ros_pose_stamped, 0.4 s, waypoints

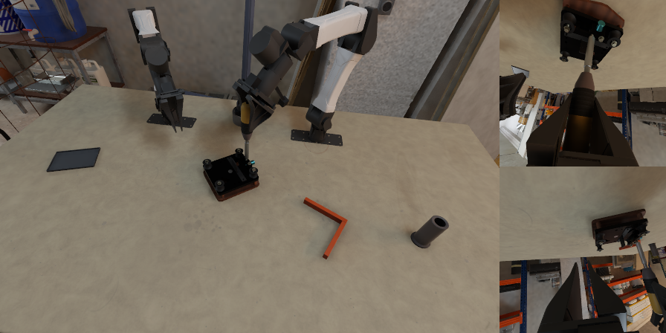R 263 -166 132, 63 45 -63, -59 81 -1, 16. L 290 66 198, 50 -51 -70, 72 70 0, 34. Camera 841 160 618, -68 -11 -73, -17 99 1
right_pose: {position: {x: 0.2626, y: -0.1663, z: 0.1320}, orientation: {x: -0.283, y: 0.858, z: 0.129, w: 0.409}}
right_gripper: {position: 0.0163}
left_pose: {position: {x: 0.2900, y: 0.0665, z: 0.1977}, orientation: {x: 0.359, y: 0.849, z: -0.150, w: 0.358}}
left_gripper: {position: 0.0341}

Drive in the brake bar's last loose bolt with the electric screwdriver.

right_pose: {position: {x: 0.2627, y: -0.1665, z: 0.1331}, orientation: {x: -0.279, y: 0.861, z: 0.134, w: 0.404}}
left_pose: {position: {x: 0.2891, y: 0.0658, z: 0.1966}, orientation: {x: 0.359, y: 0.848, z: -0.150, w: 0.359}}
left_gripper: {position: 0.0241}
